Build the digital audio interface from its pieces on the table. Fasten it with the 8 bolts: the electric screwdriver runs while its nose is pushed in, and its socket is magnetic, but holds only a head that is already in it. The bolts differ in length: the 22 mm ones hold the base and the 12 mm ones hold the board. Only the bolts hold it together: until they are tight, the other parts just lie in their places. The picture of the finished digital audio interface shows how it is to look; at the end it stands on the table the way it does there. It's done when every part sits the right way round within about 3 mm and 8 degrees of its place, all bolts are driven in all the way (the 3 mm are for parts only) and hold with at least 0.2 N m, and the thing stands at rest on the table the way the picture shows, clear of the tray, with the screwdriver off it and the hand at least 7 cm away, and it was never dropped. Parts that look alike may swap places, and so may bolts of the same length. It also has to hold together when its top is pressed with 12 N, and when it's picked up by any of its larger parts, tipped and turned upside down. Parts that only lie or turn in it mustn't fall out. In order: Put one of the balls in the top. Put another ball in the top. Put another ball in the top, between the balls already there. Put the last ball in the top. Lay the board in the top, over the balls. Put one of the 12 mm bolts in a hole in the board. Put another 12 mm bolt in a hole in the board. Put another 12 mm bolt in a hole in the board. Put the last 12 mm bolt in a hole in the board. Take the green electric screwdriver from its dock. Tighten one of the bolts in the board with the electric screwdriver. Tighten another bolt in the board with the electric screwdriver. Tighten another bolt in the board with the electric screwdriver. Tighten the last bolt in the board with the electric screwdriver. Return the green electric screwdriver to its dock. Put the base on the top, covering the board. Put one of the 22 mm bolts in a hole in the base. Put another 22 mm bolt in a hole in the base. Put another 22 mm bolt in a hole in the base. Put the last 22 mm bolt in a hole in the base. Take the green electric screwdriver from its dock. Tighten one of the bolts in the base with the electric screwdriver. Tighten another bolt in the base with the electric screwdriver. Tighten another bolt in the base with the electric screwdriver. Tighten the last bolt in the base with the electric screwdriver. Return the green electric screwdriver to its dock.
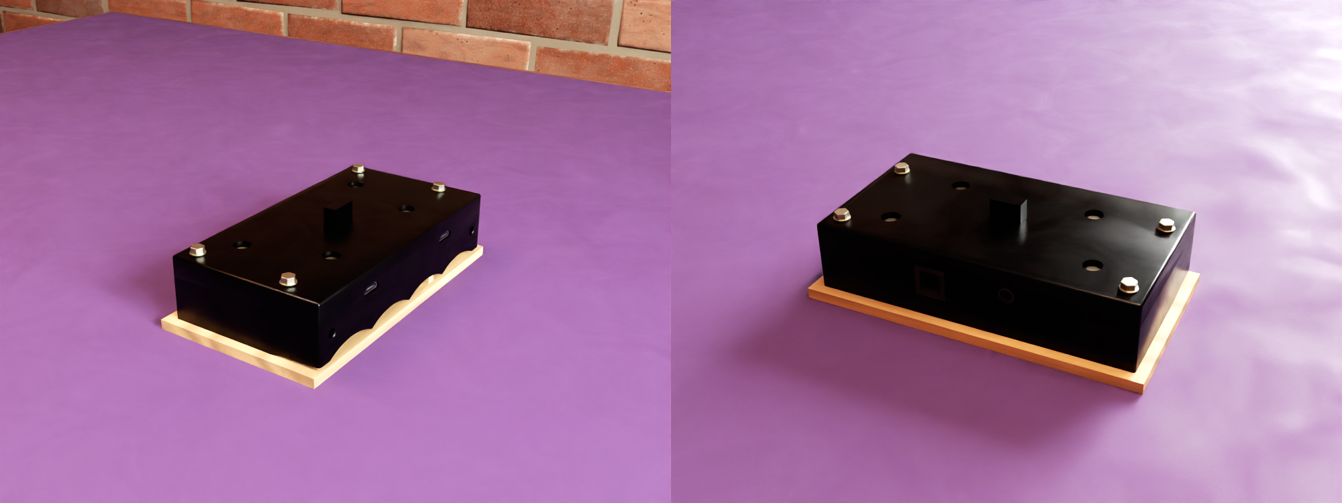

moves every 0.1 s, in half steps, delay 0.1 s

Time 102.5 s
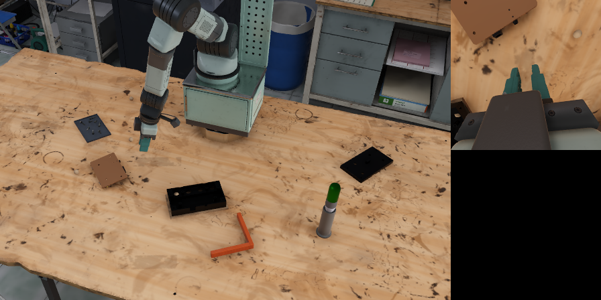C541 R432772566477597504484492598021e470637552

R445510580494530481505
R443510576493530483505
R444512574492530485497
R447518569492528485500
R460522553495520488500
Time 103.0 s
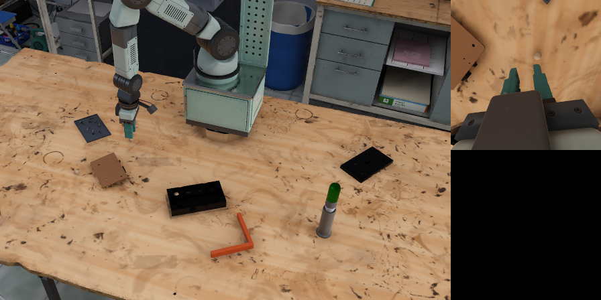C541 R419774585493600503508498600026e436635583

R479524530497512494500
R494520511
R499510502
hold
R500500500
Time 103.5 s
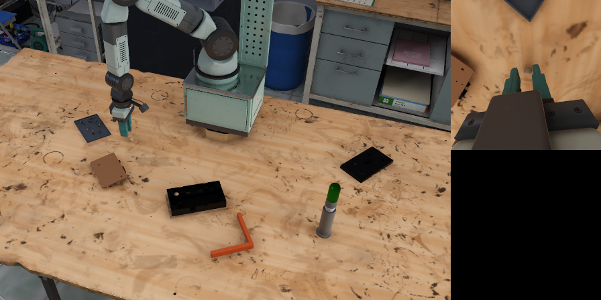C541 R413779592498600500518500598023e425640596

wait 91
R502504501504500502500
R502508501508500507500
R502512501514500512500
R504516502521500516500
R502520501517500514500
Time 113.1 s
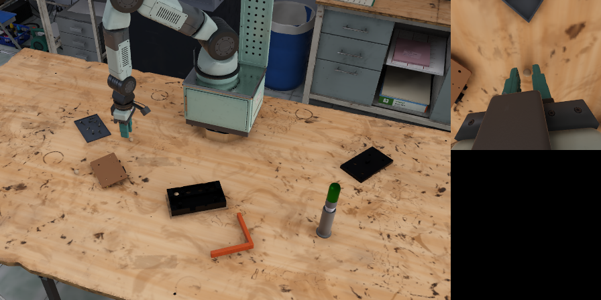C541 R413781593494600506518495598023e429642585

R498522499509500509500
R498518499504500505500
R500512500
R501508498
hold
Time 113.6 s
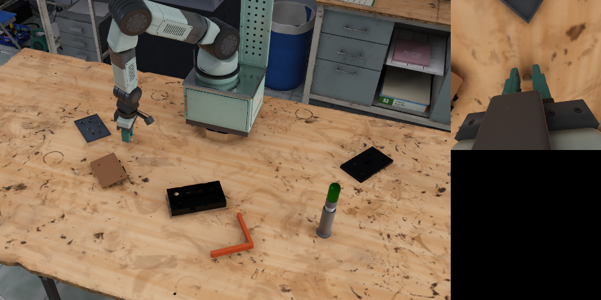C541 R413785593487598514519488598023e434649568

hold
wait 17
R500500500500500500489
hold
hold
R500500500
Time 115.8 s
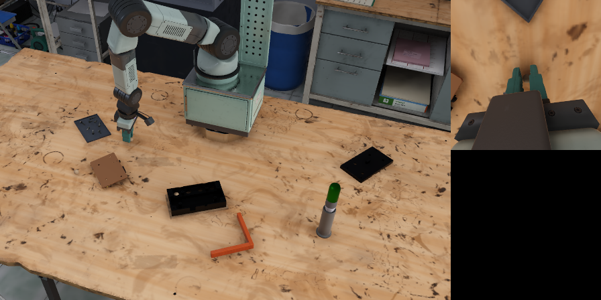C541 R414786592487598515519488598016e434649568

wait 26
R500498500
R499488502
R503476499500498500500
R519468483498490499500
R540464460497480496500
R560468439497472496500
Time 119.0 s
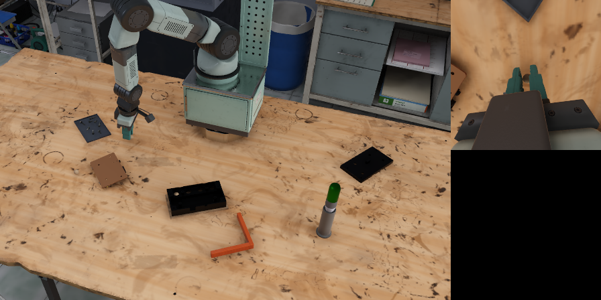C541 R415782591486598514516489598016e437645569

R570476429497468496500
R572482426496464495500
R572484426497464494500
R575486425497464494500
R577486421498464495500
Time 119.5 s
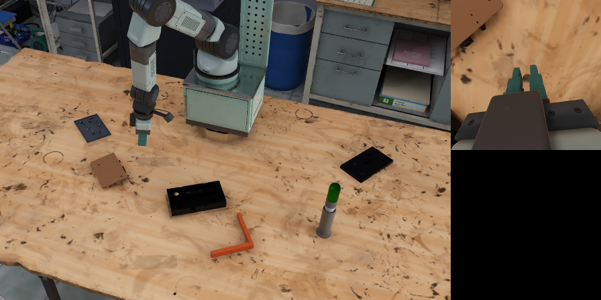C541 R433775573487599507486491599016e454637561

R576488423498464495500
R574490422497464494500
R574494422497462494500
R576498423498462495500
R578502424498464495500
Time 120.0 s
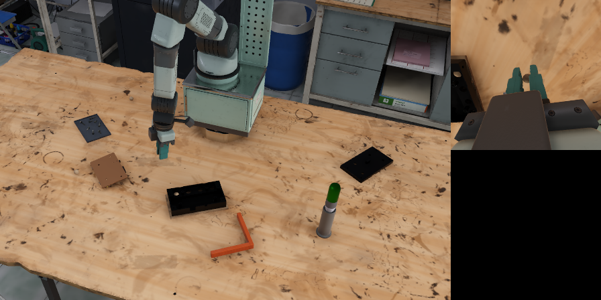C541 R453772553491600501453495588016e470633555

R580504428499464493500
R579504427499464493500
R578504424499464493500e518512485
R572508430501466494500
R564512437500470496500e506522481
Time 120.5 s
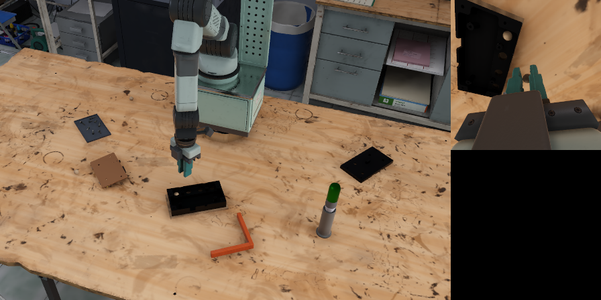C541 R474773533496600499426498568016e480635551

R542520457499480497500
R518526480499490497500
R504520493
R501506498500500500500
R500500500
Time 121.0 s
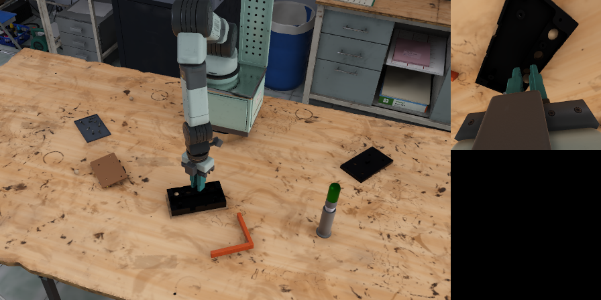C541 R484778523499600499417500555015e480641546

hold
hold
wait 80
R500504500
R500506500
R498508499
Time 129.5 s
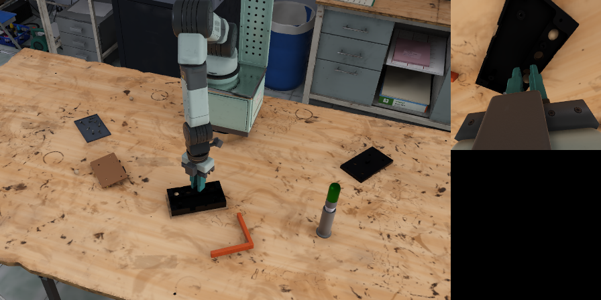C541 R483778523499600499417500555016e481641546

R498510499
R500512500
R500512500
R500510500
R500510500
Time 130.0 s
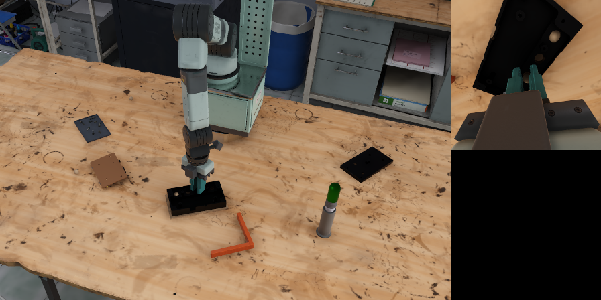C541 R483781523499600499417500555016e481643544

R500508500
R502506501
R500504500
hold
hold
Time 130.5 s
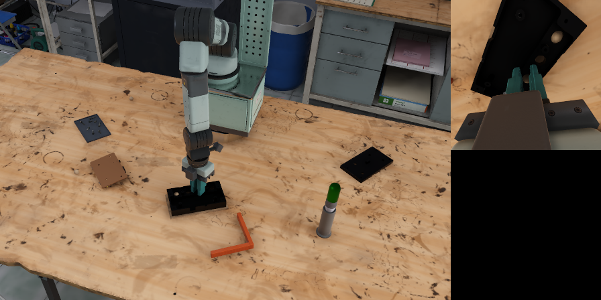C541 R484783523499600499417500555016e482645543

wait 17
R500500500500500500515
hold
hold
R502500501500500500495
hold
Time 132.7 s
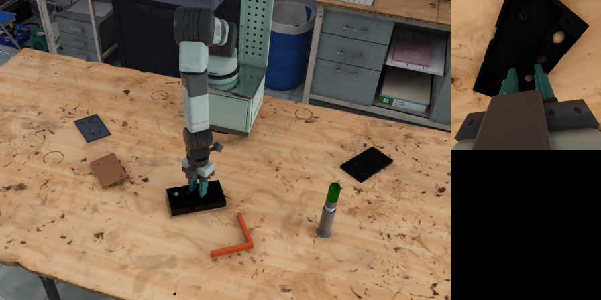C541 R484783523499600498417500555030e482645543

hold
hold
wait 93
R501490498
R498476499
R486464501500502500500
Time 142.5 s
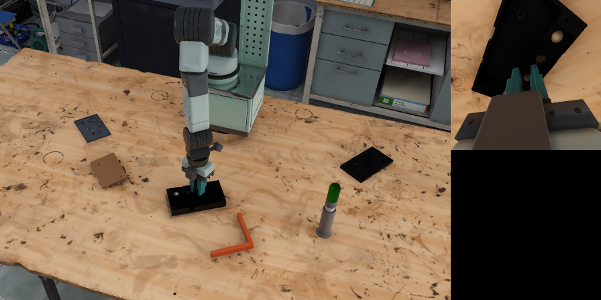C541 R483783523499600499417500555018e482644543

R469460506500504500504
R441468511500506500500
R418480517500508500503
R401490519500510500500
R397494517500512500500
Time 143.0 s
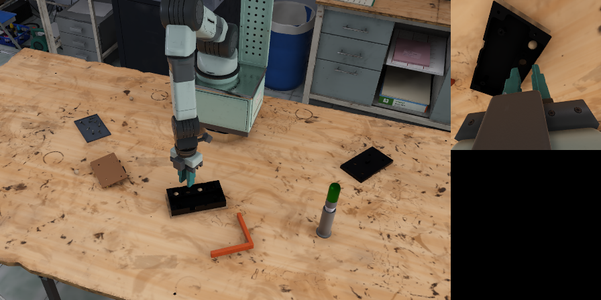C541 R472774525499600499419500559022e471637551

R395494518500512500500
R399494518500512500500
R395494521500512500505
R396496523500510500500
R397498521500510500500e429514550
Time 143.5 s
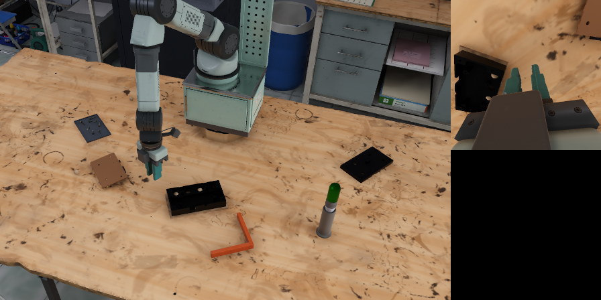C541 R445772530499600499426500567021e451638562

R397500517500512500497
R399502518500512500500
R399502518500512500500
R399502518499510502500
R400502516499510502500
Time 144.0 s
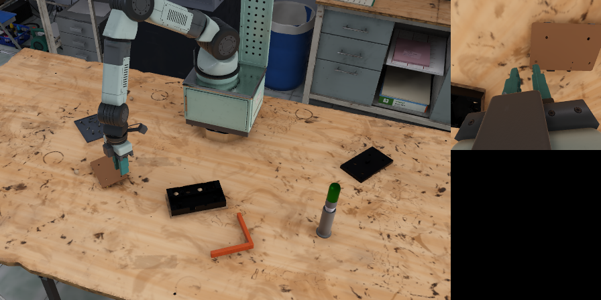C541 R417772535499600499433500575023e434643574

R396504519502512501500e454534539
R401504519502512501500
R400506521500512500500
R397510521500510500500
R405514519499510502500
